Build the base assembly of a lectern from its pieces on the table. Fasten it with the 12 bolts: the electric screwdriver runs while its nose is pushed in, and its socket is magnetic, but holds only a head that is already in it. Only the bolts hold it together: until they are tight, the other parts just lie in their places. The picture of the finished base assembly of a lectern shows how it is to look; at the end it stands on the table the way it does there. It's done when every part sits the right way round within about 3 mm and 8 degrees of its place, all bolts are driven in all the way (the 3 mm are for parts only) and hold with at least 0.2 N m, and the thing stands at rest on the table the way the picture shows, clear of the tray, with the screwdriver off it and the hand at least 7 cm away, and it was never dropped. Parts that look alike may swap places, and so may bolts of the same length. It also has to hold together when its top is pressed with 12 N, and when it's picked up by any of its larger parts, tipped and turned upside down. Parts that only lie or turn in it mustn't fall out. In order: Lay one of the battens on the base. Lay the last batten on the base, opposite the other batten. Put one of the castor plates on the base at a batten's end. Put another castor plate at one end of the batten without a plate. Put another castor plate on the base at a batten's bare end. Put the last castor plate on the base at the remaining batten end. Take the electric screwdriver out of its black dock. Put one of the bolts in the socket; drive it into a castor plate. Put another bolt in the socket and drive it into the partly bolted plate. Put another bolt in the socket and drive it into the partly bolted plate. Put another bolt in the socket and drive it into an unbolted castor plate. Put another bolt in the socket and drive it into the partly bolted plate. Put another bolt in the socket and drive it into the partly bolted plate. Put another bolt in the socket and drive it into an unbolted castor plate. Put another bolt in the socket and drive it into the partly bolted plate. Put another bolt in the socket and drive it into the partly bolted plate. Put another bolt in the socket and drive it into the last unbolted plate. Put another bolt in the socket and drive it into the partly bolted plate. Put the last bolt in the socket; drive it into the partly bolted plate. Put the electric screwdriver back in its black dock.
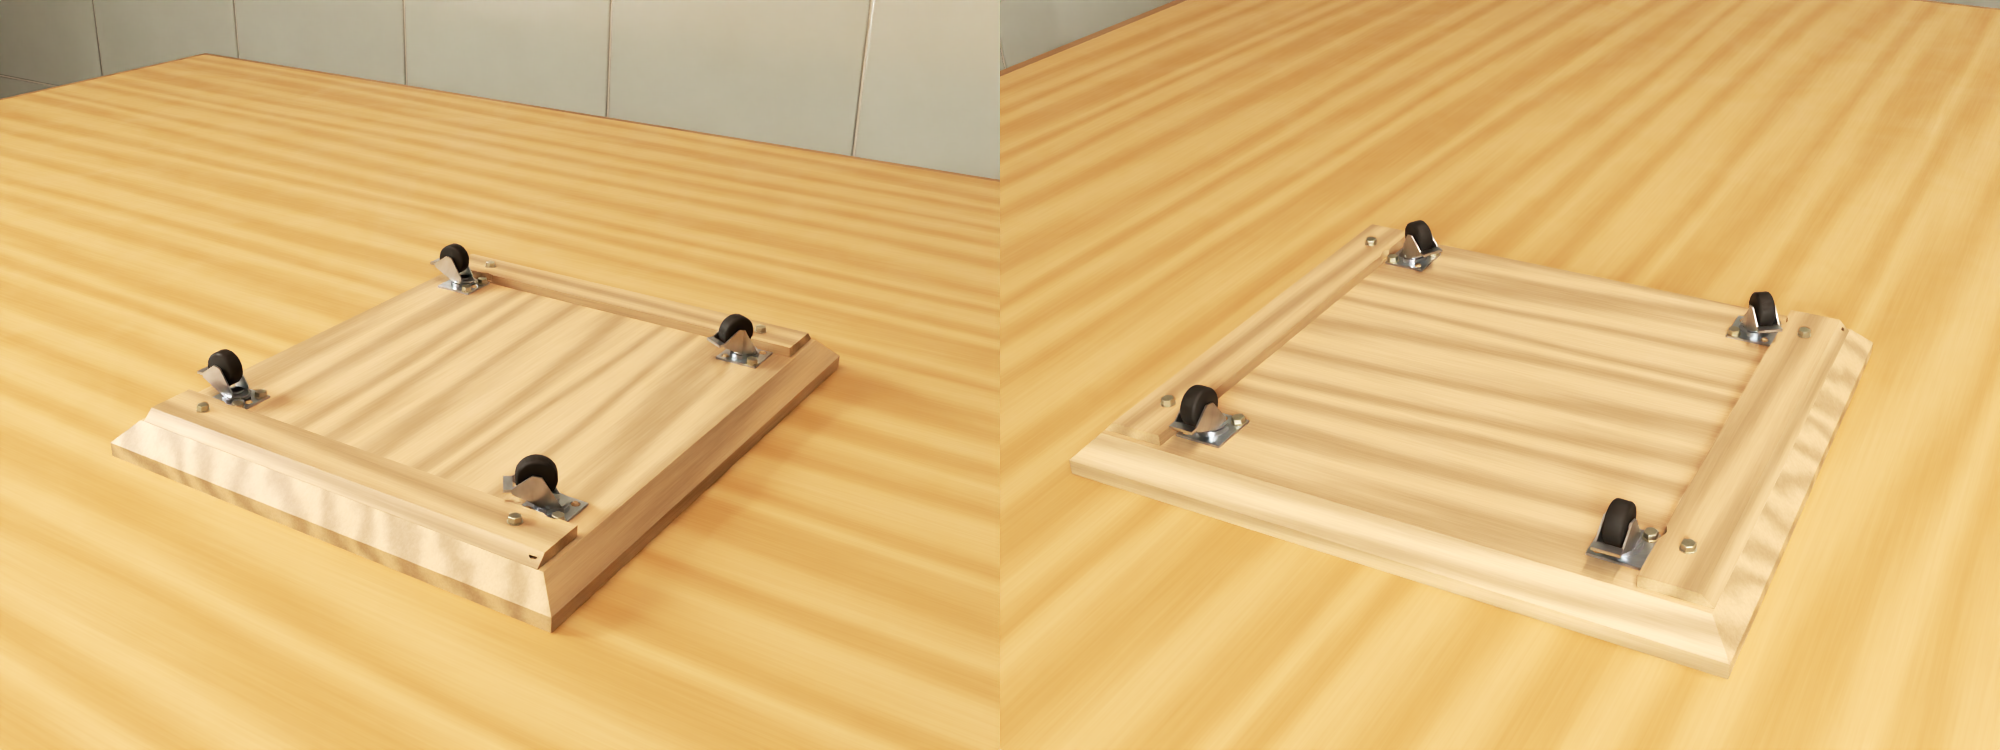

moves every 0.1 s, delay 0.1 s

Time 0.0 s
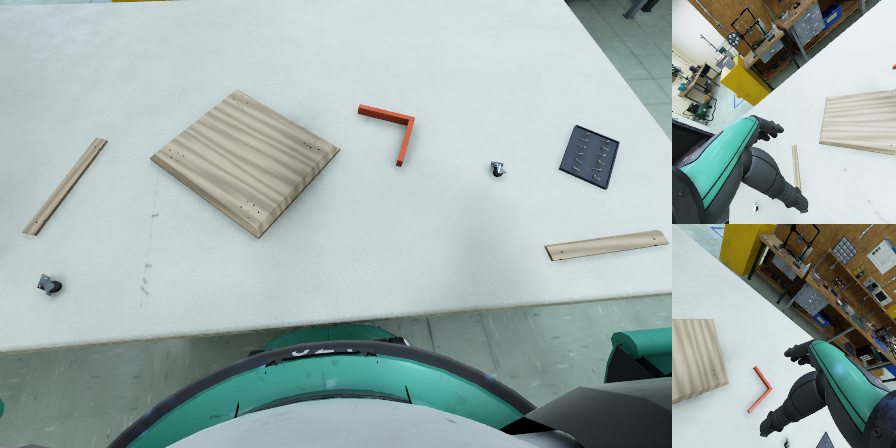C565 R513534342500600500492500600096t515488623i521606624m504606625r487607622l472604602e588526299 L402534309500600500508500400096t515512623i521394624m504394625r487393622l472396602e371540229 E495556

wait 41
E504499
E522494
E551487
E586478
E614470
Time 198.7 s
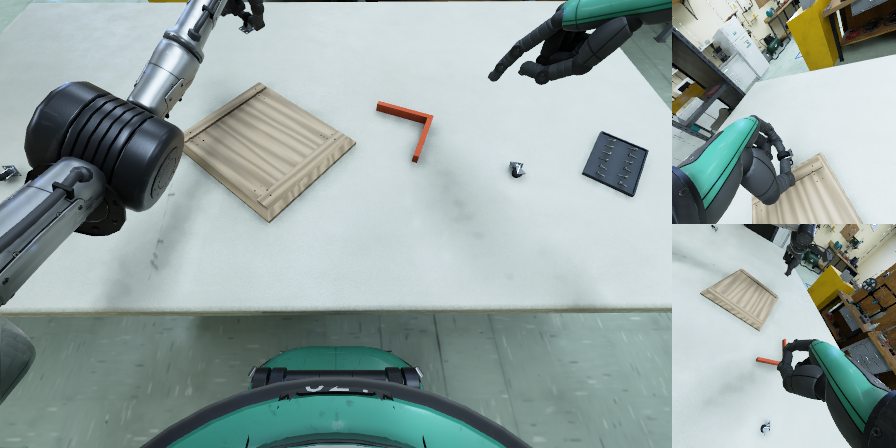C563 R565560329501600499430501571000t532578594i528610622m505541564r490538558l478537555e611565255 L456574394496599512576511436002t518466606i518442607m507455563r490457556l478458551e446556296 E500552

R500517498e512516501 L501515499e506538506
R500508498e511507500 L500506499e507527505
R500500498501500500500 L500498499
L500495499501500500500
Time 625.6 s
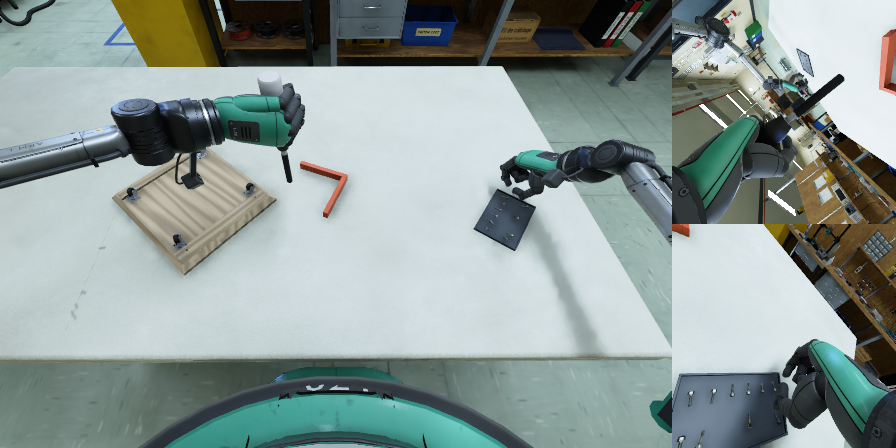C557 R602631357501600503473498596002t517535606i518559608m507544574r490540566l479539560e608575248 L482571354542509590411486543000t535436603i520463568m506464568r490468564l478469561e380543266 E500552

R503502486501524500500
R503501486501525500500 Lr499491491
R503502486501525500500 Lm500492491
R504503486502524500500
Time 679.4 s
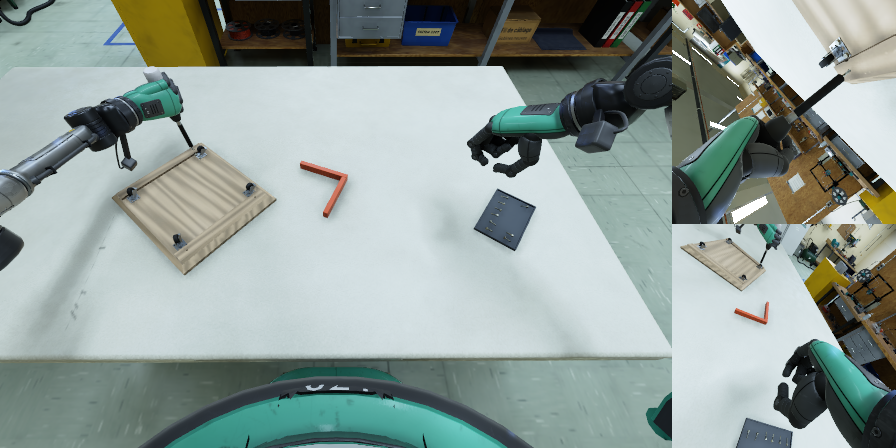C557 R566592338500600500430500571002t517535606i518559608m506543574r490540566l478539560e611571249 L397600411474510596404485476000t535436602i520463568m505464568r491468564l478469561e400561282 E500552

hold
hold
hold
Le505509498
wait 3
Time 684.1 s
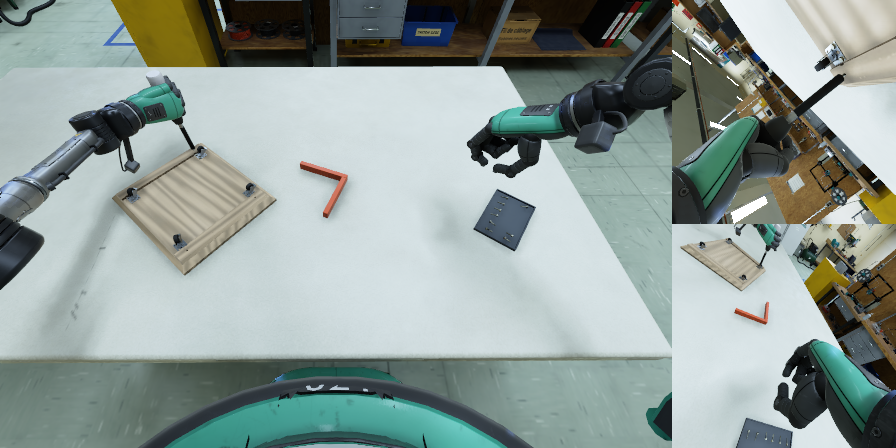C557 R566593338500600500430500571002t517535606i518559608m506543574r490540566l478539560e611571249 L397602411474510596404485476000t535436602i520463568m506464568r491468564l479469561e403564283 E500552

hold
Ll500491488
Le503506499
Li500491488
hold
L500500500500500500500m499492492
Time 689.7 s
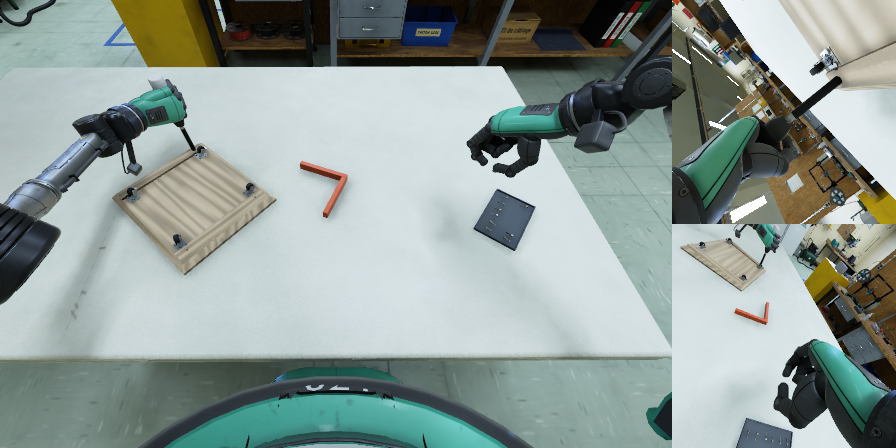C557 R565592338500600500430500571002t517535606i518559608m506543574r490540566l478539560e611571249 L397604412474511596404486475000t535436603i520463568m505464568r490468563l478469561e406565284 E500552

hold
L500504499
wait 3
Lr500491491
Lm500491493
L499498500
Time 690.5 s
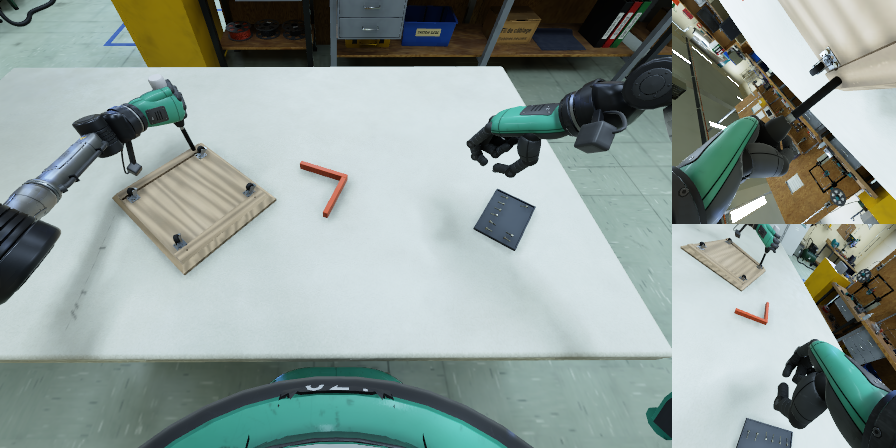C557 R565592338500600500430500571002t517535606i518559608m506543574r490540566l478539560e611571249 L397604412474510596404486476000t535436603i520463568m505464568r491468563l478469561e407565284 E500552

L499489499
L500489499
hold
L501492499r499491492
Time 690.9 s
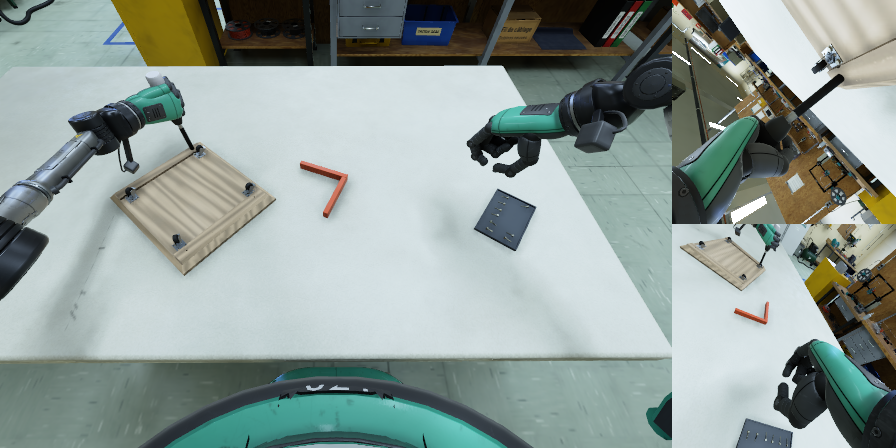C557 R566592338500600499430500571002t517535606i518559608m506543574r490540566l478539560e611571248 L397602411474510596404485475000t535436602i520463568m506464568r491468563l478469561e404565281 E500552

hold
hold
Li501491489m500492492
Lr498491491l500491488
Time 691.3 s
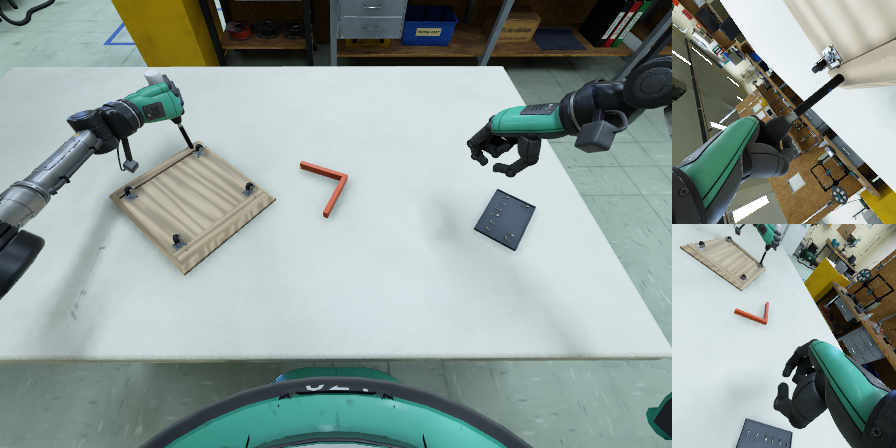C557 R565592338500600500430500571002t517535606i518559608m506543574r490540566l478539560e611571249 L397601411474509596404485475000t535436602i520463568m506464568r491468564l478469561e403565281 E500552

Ll501491488
hold
L501499501
L501501501
L501502500
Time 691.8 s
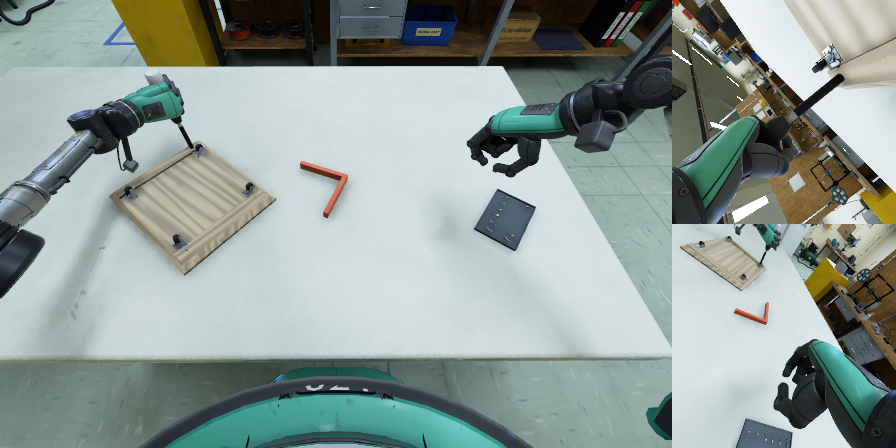C557 R566592338500600500430500571002t517535606i518559608m506543574r490540566l478539560e611571249 L397601411474509596404485476000t535436602i520462568m506464568r491468564l479469561e404565282 E500552

L500506499l500492488
L500507499
L500506499
L500506499i500492488
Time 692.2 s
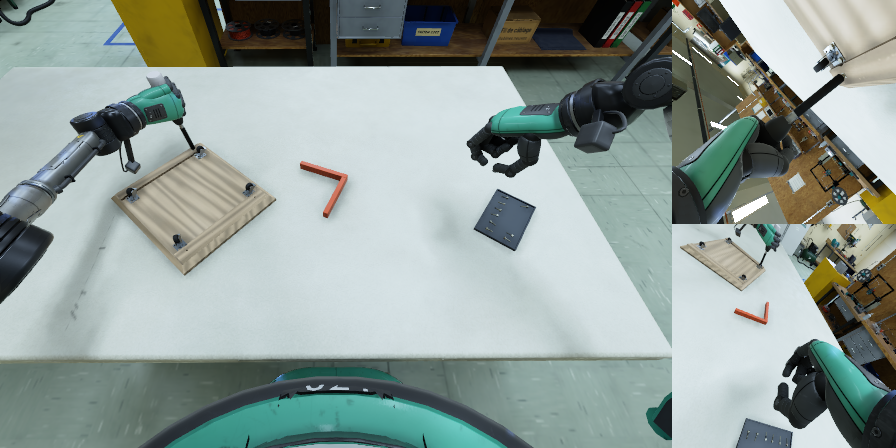C557 R565592338500600500430500571002t517535606i518559608m506543574r490540566l478539560e611571249 L397602411474509596404486476000t535436602i520462568m506464568r491468564l478469561e405565283 E500552

L500506499
hold
hold
Lr499491491
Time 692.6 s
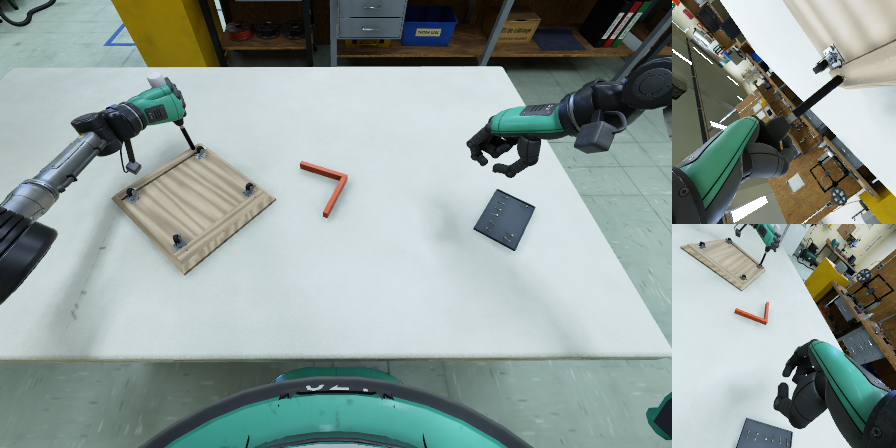C557 R565592338500600500430500571002t517535606i518559608m506543574r490540566l478539560e611571249 L397603412474510596404486476000t535436602i520463568m506464568r490468564l478469561e406565284 E500552

hold
hold
Lm499492492l500492487
hold
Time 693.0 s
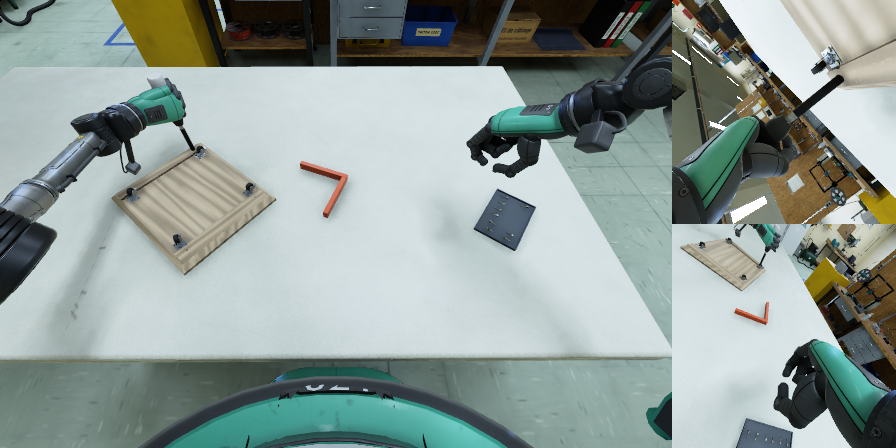C557 R565592338500600500430500571002t517535606i518559608m506543574r490540566l478539560e611571249 L397603411474510596404485476000t535436602i520463568m506464568r491468563l478469561e406565284 E500552

hold
hold
hold
Lr500491492
Li501491489
hold
Lm500492492
hold
hold
Lr499491491
hold
hold
hold
Lm500492492
hold
Ll501491487
hold
Li501492488
hold
hold
hold
Lr498491491
hold
hold
Ll500492487
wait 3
Lr499491492
Lm501491492
hold
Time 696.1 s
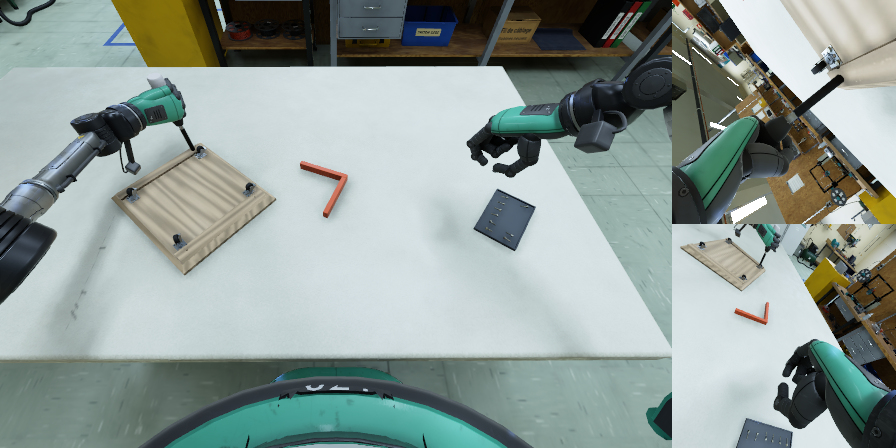C557 R565592338500600500430500571002t517535606i518559608m506543574r490540566l478539560e611571249 L397603411474510596404485476000t535436602i520463568m506464568r490468564l478469561e406565284 E500552

hold
hold
Lr500491491
Lm499491492
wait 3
Ri500501500
Rt503505500i500504503
Rt508515499i501517513m500499497r500500498l500500499
Rt514529495i503535515m500498496r500499496l500500498 Lr499491492
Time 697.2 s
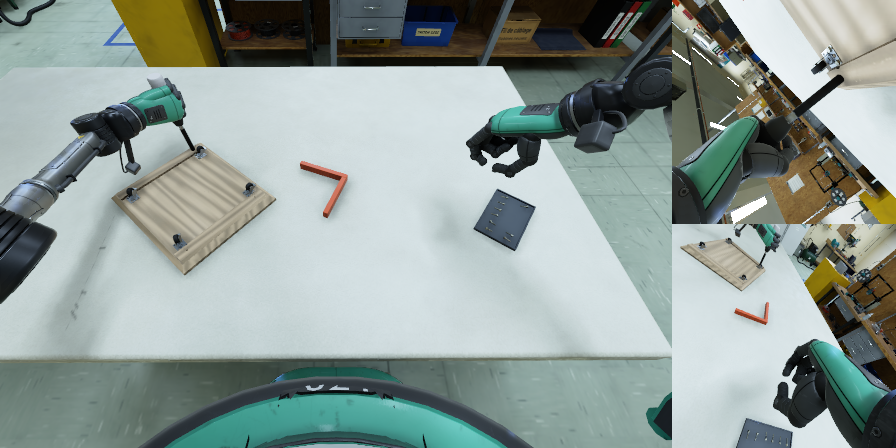C557 R565592338500600500430500571000t520540606i518565614m506543573r490540566l478539560e611571249 L397603411474510596404485476000t535436602i520463568m505464568r491468563l478469561e406565284 E500552

Rt512536488i508536510m499498493r500499496l500500498
Rt507527490i507526502r500499497l500499496
Rt503516492i507514498m499499495
Rt501507497i504509498m500499496r500500498
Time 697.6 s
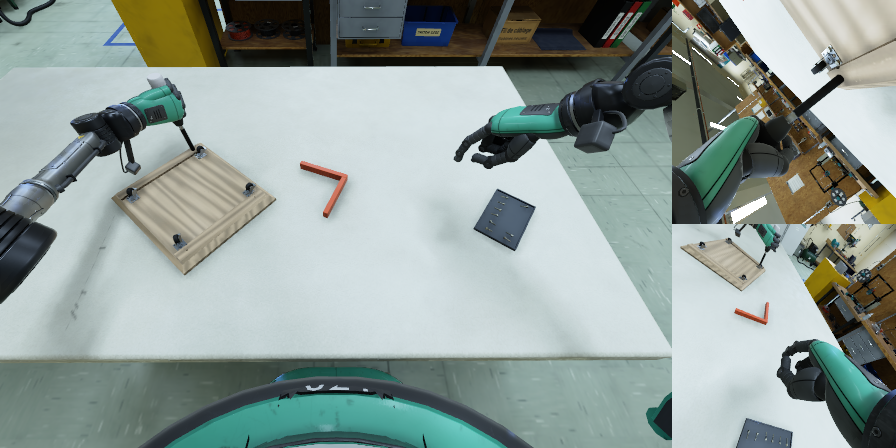C557 R565592338500600500430500571000t532574596i526603623m505541566r490539562l478538556e611571249 L397603411474510596404485476000t535436602i520463568m505464568r491468564l478469561e406565284 E500552

Ri503506498 Lr498491491
Rt500502499i501504499r500499499l500500499
Rr500499499 Ll501491487
hold
Rr500500498
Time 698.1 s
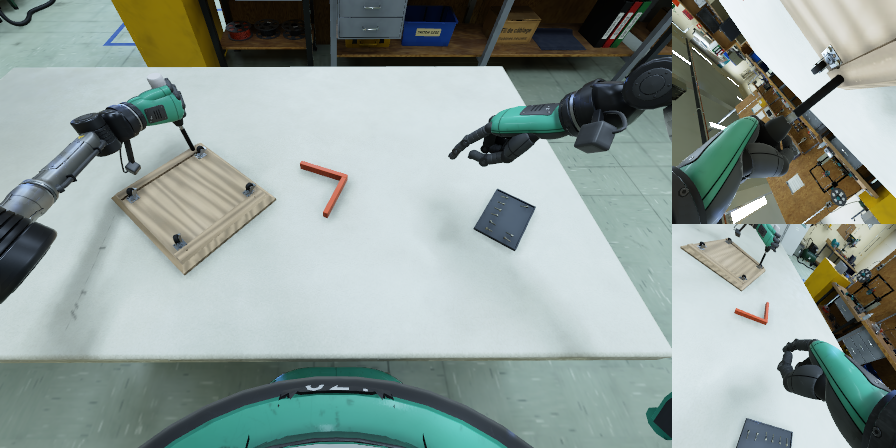C557 R565592338500600500430500571000t532578595i529610621m505540564r490538560l478538554e611571249 L397603411474510596404485476000t535436602i520463568m505464568r490468563l478469561e406565284 E500552

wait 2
Lr499491491
R492500500
R481499501501500500500
R467500502
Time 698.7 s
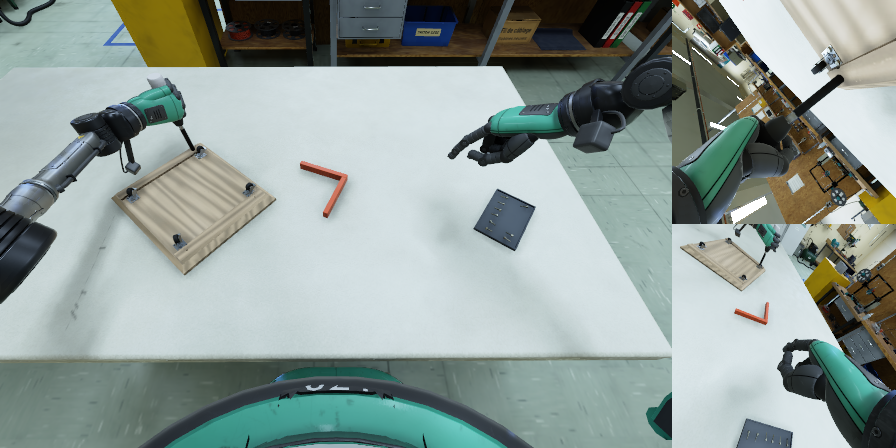C557 R563592338500600500430500571000t532578595i529610621m505540564r490538558l478538554e610572250 L397603411474510596404485476000t535436602i520463568m505464568r491468563l478469561e406565284 E500552

R455501502501500501500
R448500502
R447500502501500501500 Lr500491492l500492487
R448500502502500501500
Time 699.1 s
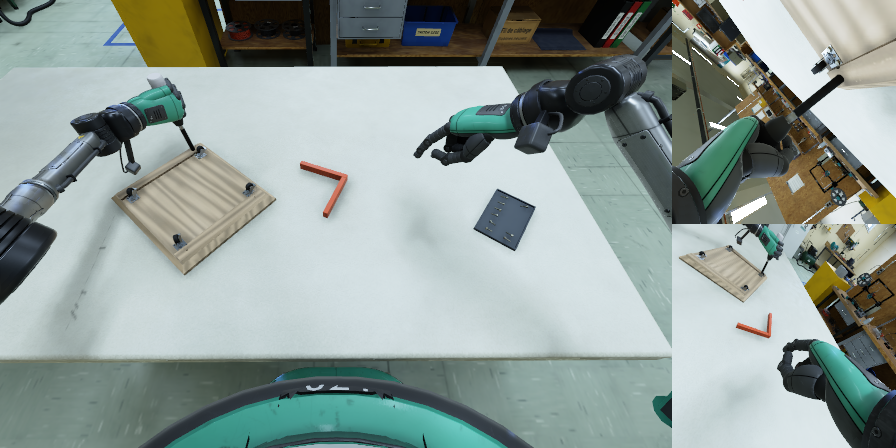C557 R544593339499600501430499571000t532578595i529610621m505540564r490538558l478538554e602577259 L397603411474510596404485476000t535436602i520463568m505464568r491468563l478469561e406565284 E500552

R449500502502500502500
R449501502
R449503502501500501500
R449505502501500501500
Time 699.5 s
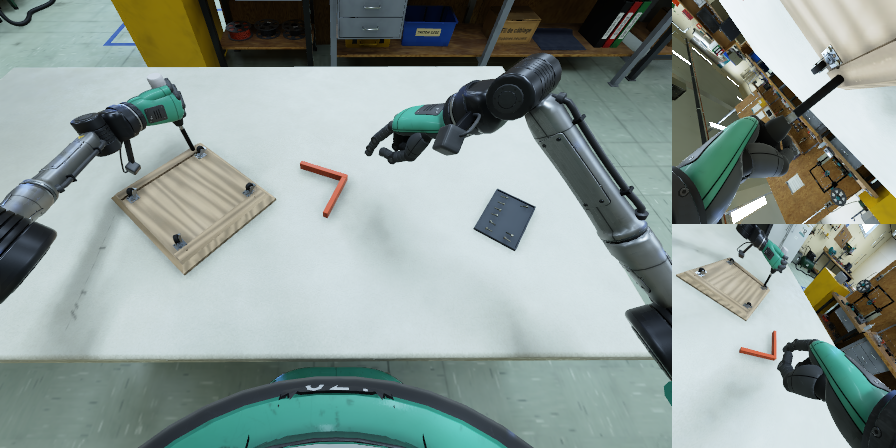C557 R521593340497600503430496571000t532578595i529610621m505540564r490538558l478538554e590581268 L397603411474510596404485476000t535436602i520463568m505464568r491468564l478469561e406565284 E500552

R448507502502500502500 Lr499491491
R448508502
R449509502 Li500491489
R449511502501500501500
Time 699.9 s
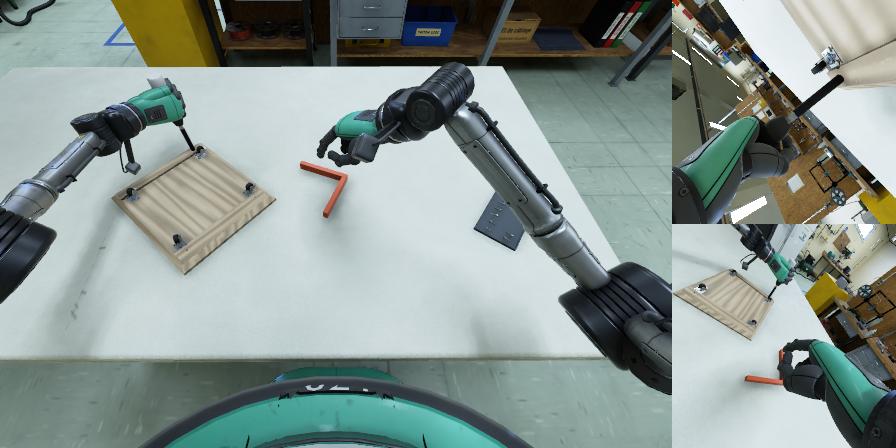C557 R499596341496600504430494571000t532578594i529610621m505540564r490538558l478538554e576584275 L397603411474510596404485476000t535436602i520463568m505464568r491468563l478469561e406565284 E500552

R449514502502500502500
R450516502502500502500
R451517502502500502500e472498510
R452518502
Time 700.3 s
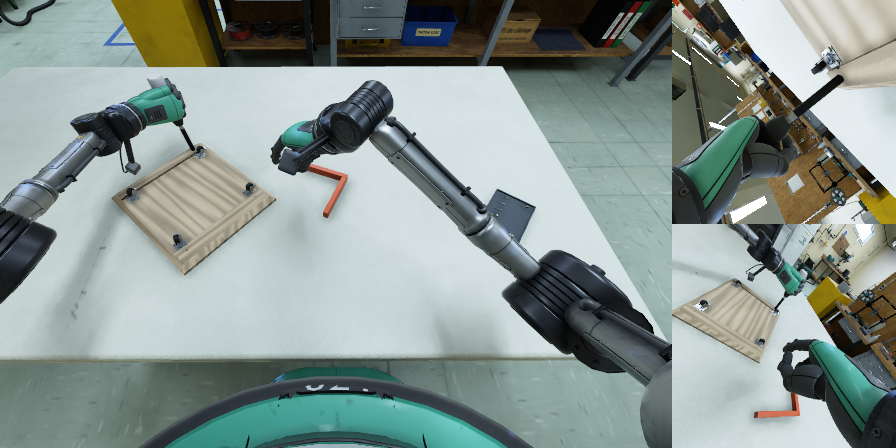C557 R477602342494600506430492571000t532578594i529610622m505540564r490538558l478538554e561585279 L397603411474510596404485476000t535436602i520462568m505464568r491468563l478469561e406565284 E500552

R452520502 Lm500492492r498491492
R452520502501500502500
R453520502502500502500e467494503 Li501492488
R453521502e471485510
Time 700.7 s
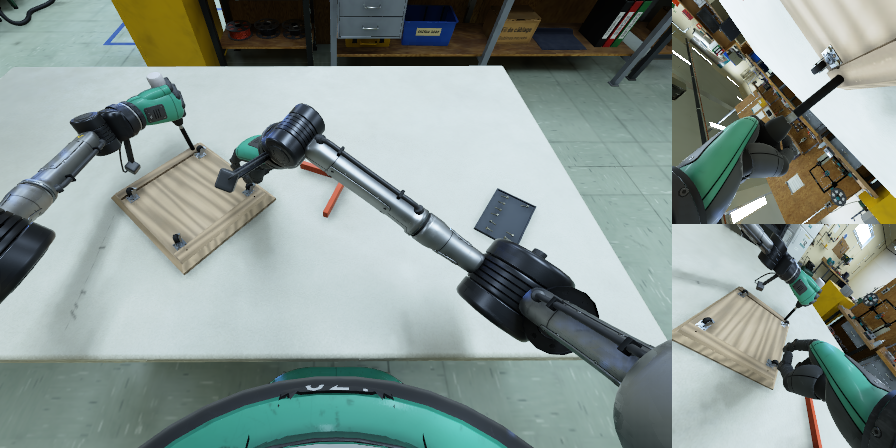C557 R456610343493599507430490570000t532578594i529610622m505540564r490538558l478538554e546583281 L397603411474510596404485476000t535436602i520462568m505464568r490468564l478469561e406565284 E500552

R452522502502500502500e471478514
R454523501e469476513 Lr499491491
R458524500e466476509
R471523501501501501500e473481505
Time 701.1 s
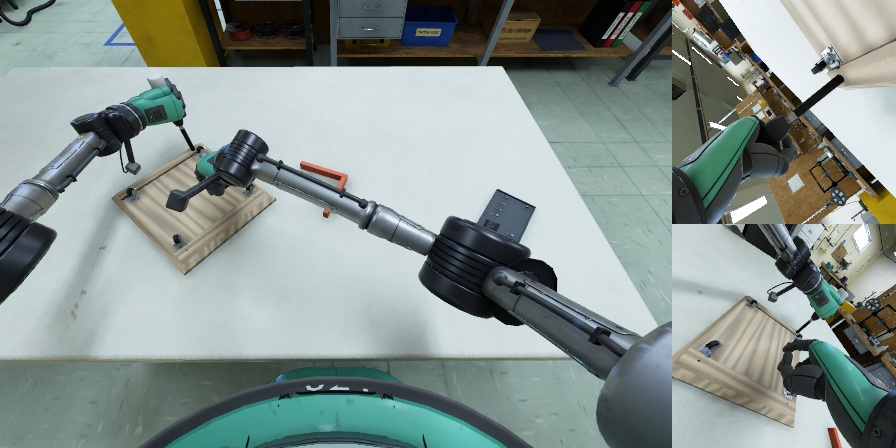C557 R435620343492599509430488570000t532578594i529610622m505540564r490538558l478538554e531572286 L397603411474510596404485476000t535436602i520463568m505464568r490468564l478469561e406565283 E500552

R487519502e486488502
R497517502e495494502
R501516502e498495502
R501516501e498496501
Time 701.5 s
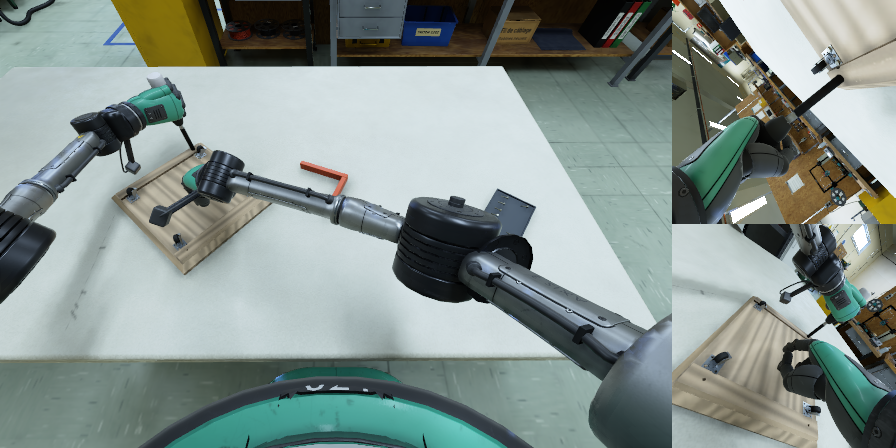C557 R429628344491599510430487570000t532578594i529610622m505540564r490538558l478538554e527568287 L397603411474510596404485476000t535436602i520463568m505464568r490468563l478469561e405565283 E500552

R501514501500500501500 Lr500491491
R501513500
R500510500
R500505500
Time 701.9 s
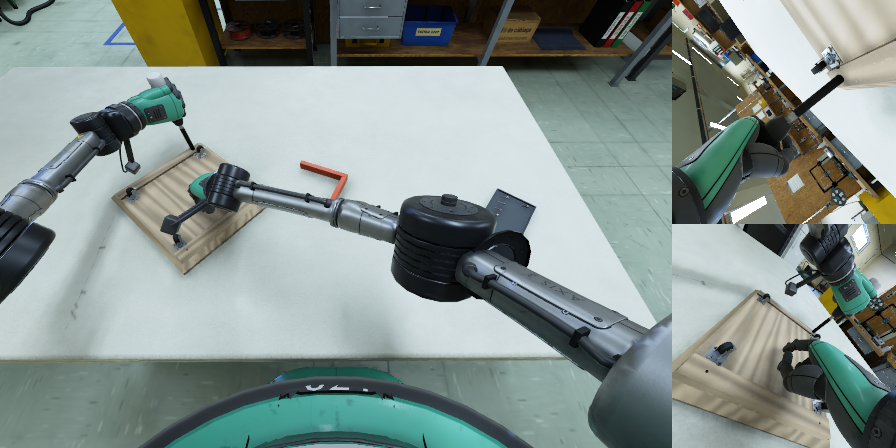C557 R430634344490599510430486570000t532578594i529610622m505540564r490538558l478538554e525569286 L397603411474510596404485476000t535436602i520463568m505464568r491468563l478469561e406565283 E500552

R500502500
hold
Ll501491487
Li501491489
Lr499491492
hold
R500502500
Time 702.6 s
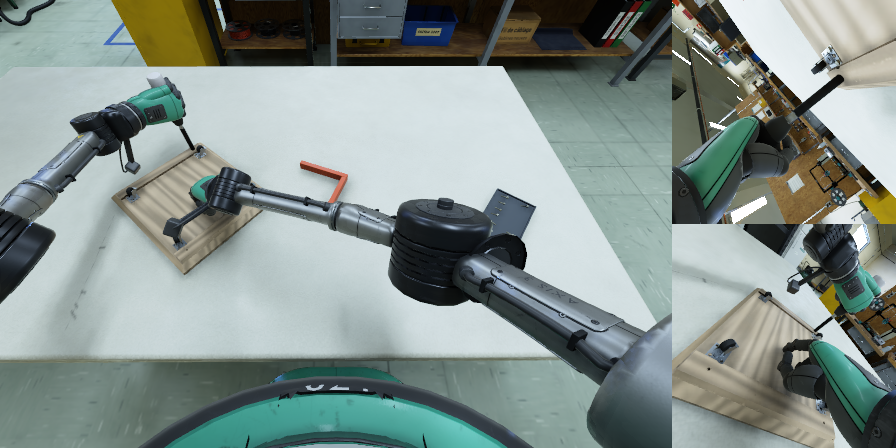C557 R429635344490599510430486570000t532578594i529610622m505540564r490538558l478538554e525569286 L397603411474510596404485476000t535436602i520463568m506464568r491468564l478469561e406565283 E500552

R500503500
R500504500
R500504500
R501504500
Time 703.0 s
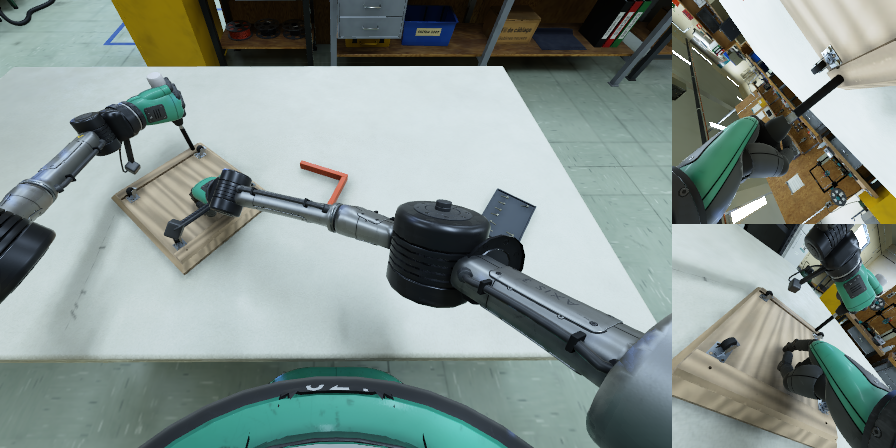C557 R429636344490599510430486570000t532578594i529611621m505540564r490538558l478538554e525569285 L397603411474510596404485476000t535436602i520463568m506464568r491468564l478469561e405565284 E500552

R501504500 Lr498491491
hold
Lm500491493
Ri500498500 Ll500492487
hold
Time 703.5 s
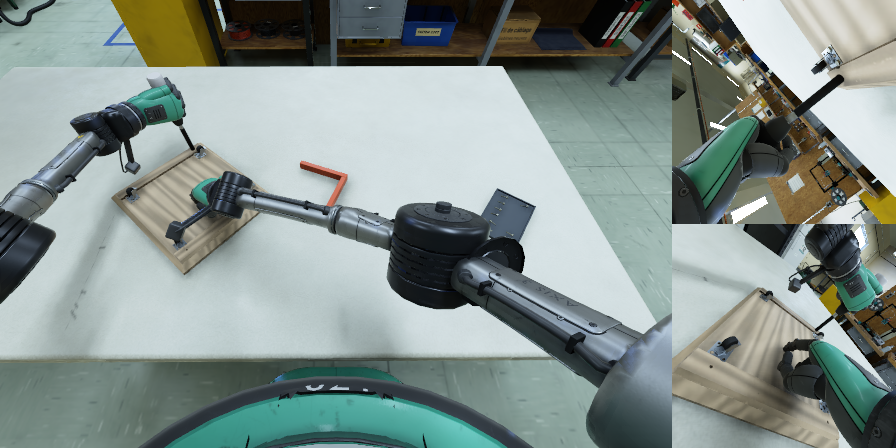C557 R429636344489599510431485570000t532578594i529612621m505540564r490538558l478538554e525569285 L397603411474510596404485476000t535436602i520462568m506464568r490468563l478469561e405565284 E500552

R501503501i500497501e495506492
R500504501
R501504500i500497501
Ri500496501 Lm500492492r499491492
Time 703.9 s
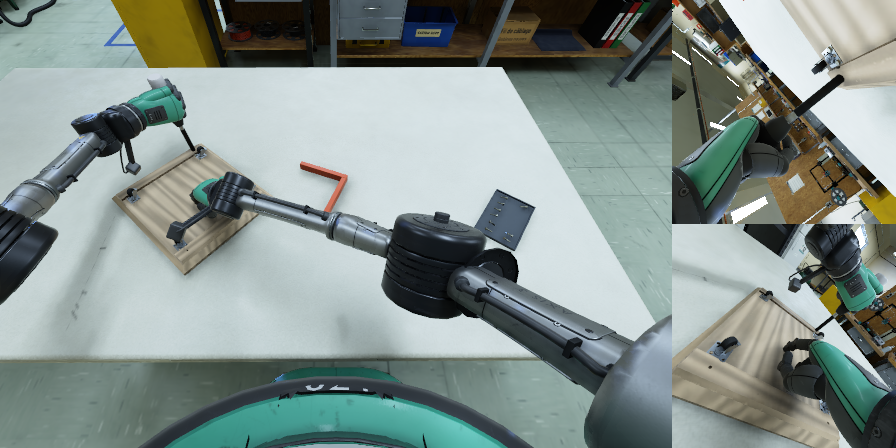C557 R429637344489599511430485570000t532578594i529611621m505540564r490538558l478538554e524572284 L397603412474510596404485476000t535436602i520462568m506464568r490468563l478469561e406565284 E500552

Ri500496502
Ri500496502
R501504500i500496502
hold
Ri500495502
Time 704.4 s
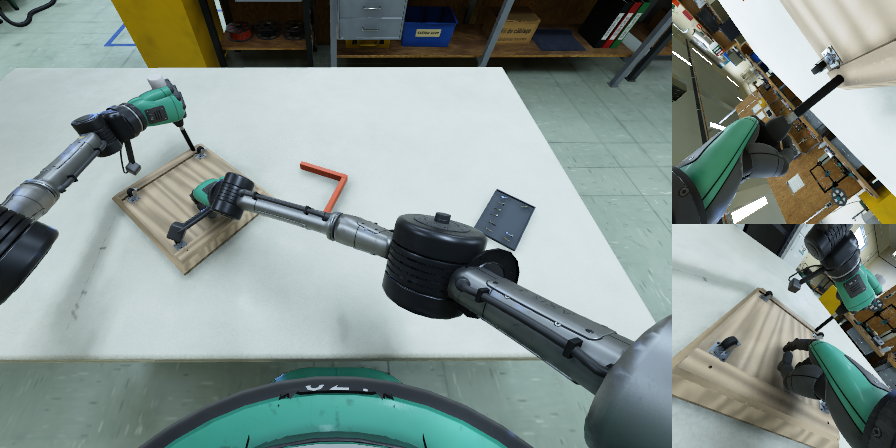C557 R429637344489599511431484570000t532578594i529611621m505540564r490538558l478538554e524572283 L397603412474510596404485476000t535436602i520463568m506464568r491468563l478469561e406565284 E500552

Li501492488r500491491
hold
Ri500495502
hold
L500500500
Ri500494502 L500491500
L500486500
L500490499
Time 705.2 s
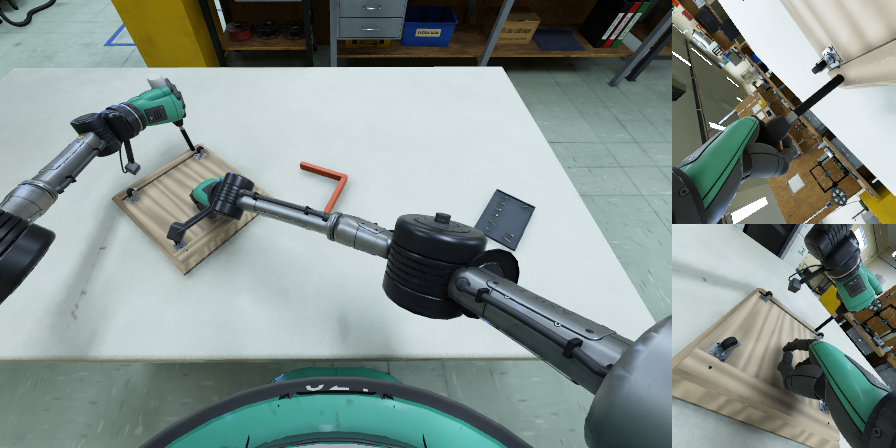C557 R429637344488599511431484570000t532578594i529610621m505540564r490538558l478538554e524572283 L397601411474509596404485476000t535436602i520463568m506464568r491468563l478469561e403565282 E500552

L500498499r499491491
hold
hold
Ri499495502 Lr498491492
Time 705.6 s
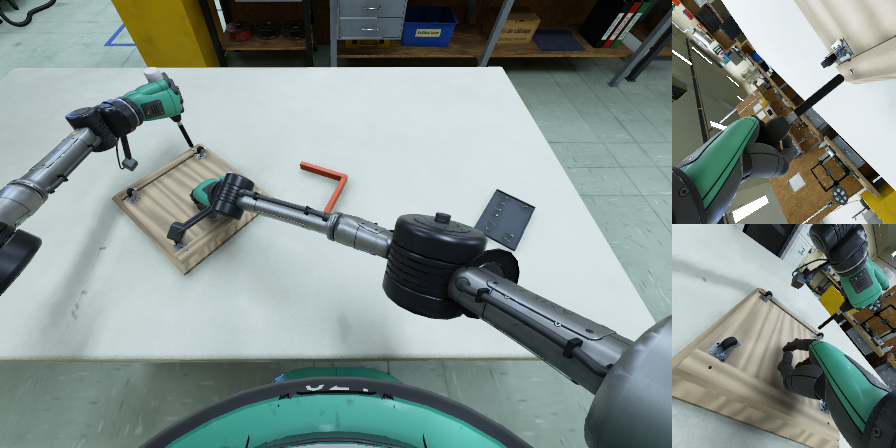C557 R429637344488599511431484570000t532578594i529610621m505540564r490538558l478538554e524572283 L397600411474510596404485476000t535436602i520463568m506464568r491468563l478469561e403565281 E500552

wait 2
R501500500
R501482500e507489513
R501464499i500495502e514479522 Lm499492492
R501471499i500501500
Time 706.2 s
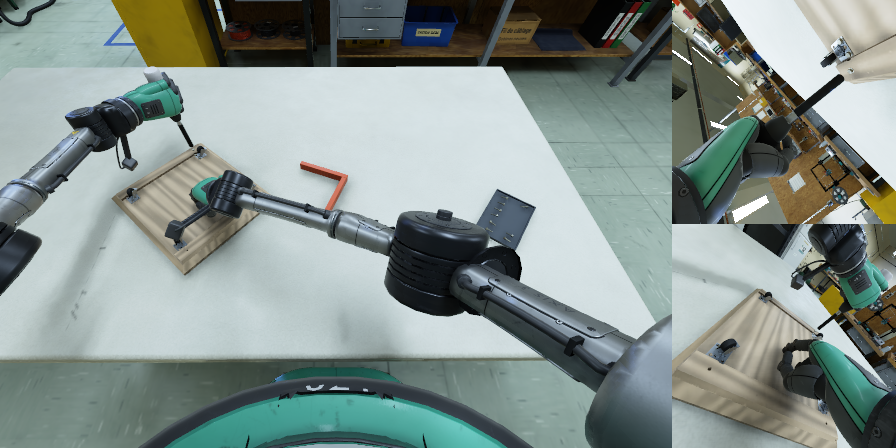C557 R429632344490599511431485570000t532578594i528606623m505540564r490538558l478538554e528567288 L397599411474510596404485476000t535436602i520463568m506464568r491468564l478469561e403565281 E500552

R501488499i501504499
Ri500504498
hold
Ri500501499 Lr499491491l501491488
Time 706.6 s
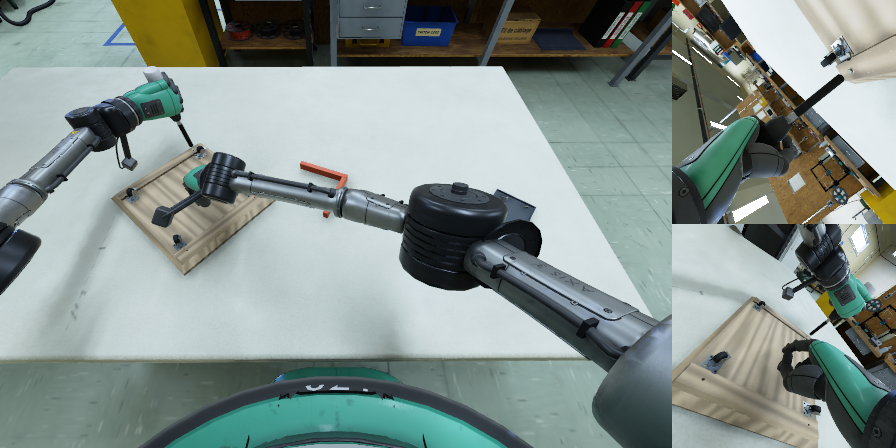C557 R429627344490599510430486571000t532578594i529609622m505540564r490538558l478538554e528566289 L397599411474510596404485476000t535436602i520463568m505464568r490468564l478469561e403565281 E500552

hold
R500499499
Li500491488
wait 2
Lm500492492
hold
Ll500492487
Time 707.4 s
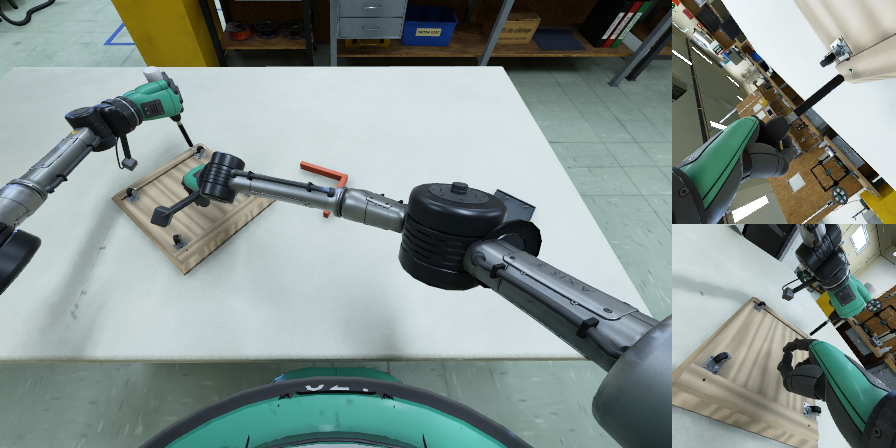C557 R429627344490599510430486570000t532578594i529610621m505540564r490538558l478538554e528566289 L397600411474510596404485476000t535436602i520463568m506464568r491468563l478469561e403565281 E500552

hold
hold
Lr500491491
hold
hold
hold
hold
Li501492488
hold
Lr499491492
hold
hold
Lr498491491
hold
Lm500491492
hold
hold
hold
hold
hold
hold
hold
Lr499491491
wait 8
Lr500490492
hold
hold
hold
Lr499491491
hold
hold
hold
Lr498491491
hold
Rt500493508i498500501m500500501
Rt497472524i493499502m500501504r500500501
Rt490442531i490497502m501501506r500500502l500500502
Rt488428522i491495502m501502508r500501505l501500503
Rt486438506i493496501m500502507
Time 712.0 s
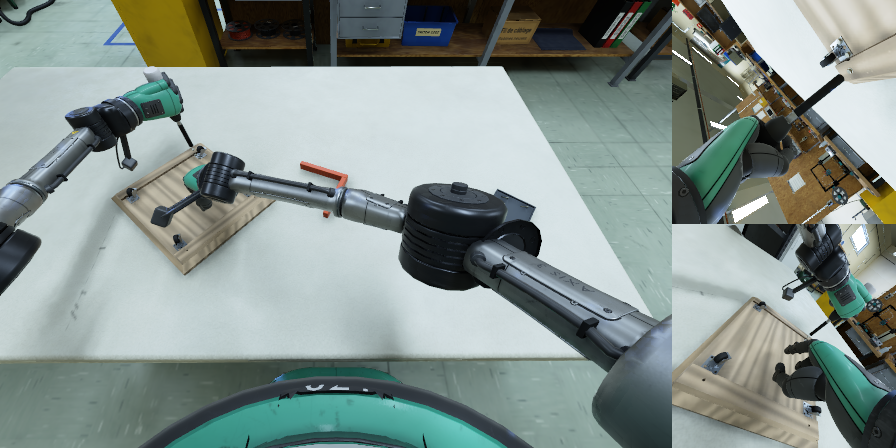C557 R429627344490599510430486570020t527540623i520608623m506541568r490538560l478538555e528566289 L397600411474510596404485476000t535436602i520463568m506464568r491468563l478469561e403565281 E500552

Rt490462497m500502505
Rt494482496r500500502l500500501
Rt498493498r500500502
Rl500501501
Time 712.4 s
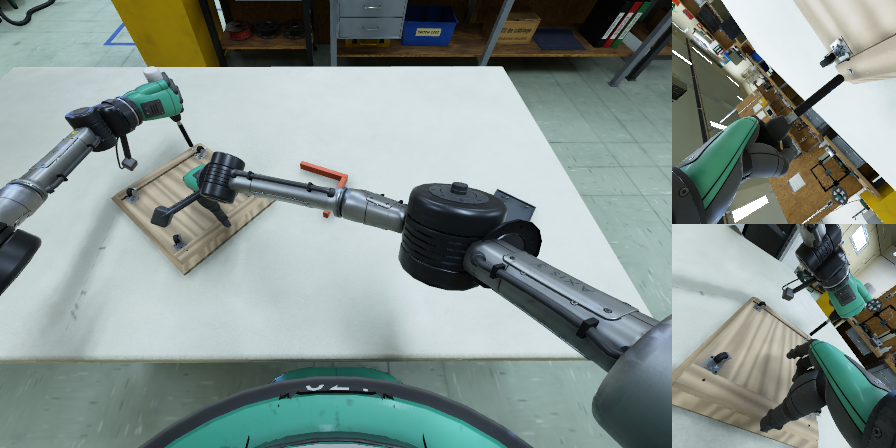C557 R429627344490599510430486570070t515489623i515605624m506543574r491539564l479538558e528566289 L397600411474510596404485476000t535436602i520463568m506464568r491468563l478469561e403565281 E500552

Rr500501501 Lr499491491
Rl500501501
Rr500501501
Rl500500501
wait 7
Lr500490492
hold
hold
hold
Lr499491491
hold
hold
hold
Lr498491491
hold
hold
hold
hold
Li501491489
hold
hold
hold
hold
Lr499491491
hold
hold
hold
hold
Lm499492492
hold
hold
Li500492488
hold
hold
R502500500t500507502i500498501
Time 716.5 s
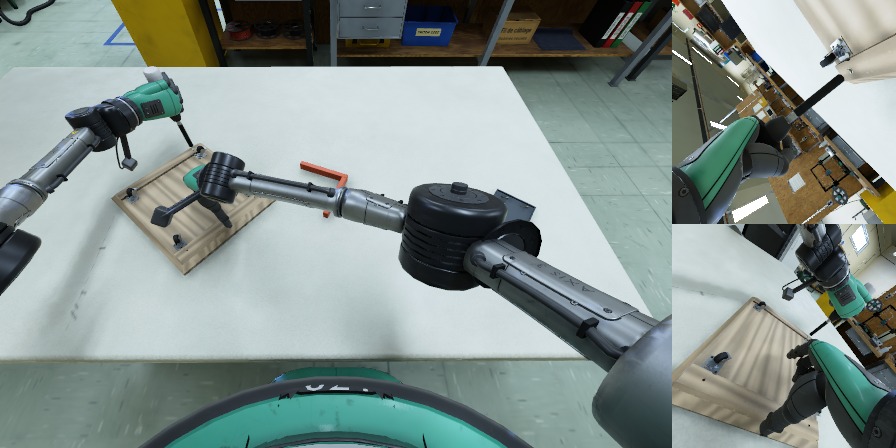C557 R429627344490599510430486570071t515488623i515605624m506543574r491540566l478539559e528566289 L397600411474510596404485476000t535436602i520463568m505464568r491468563l478469561e403565281 E500552

R510500500500502500500t500512502i500493502
R521501500500504500500t500515500i500489501
R535502500500506500500t500511498i500488501e536507507 Lm500492492
R546502499499508500500t500508493i500492498
